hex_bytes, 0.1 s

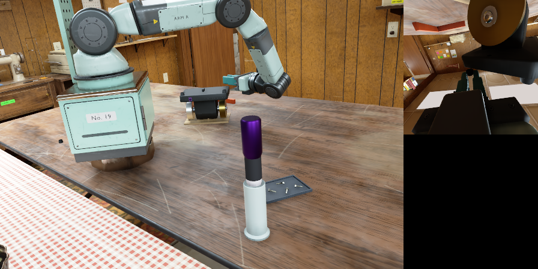R 74 266 1291, -68 0 73, -73 1 -68, 14. Camera 408, -4 35 94, 99 10 0

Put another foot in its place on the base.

800800800800800800E59
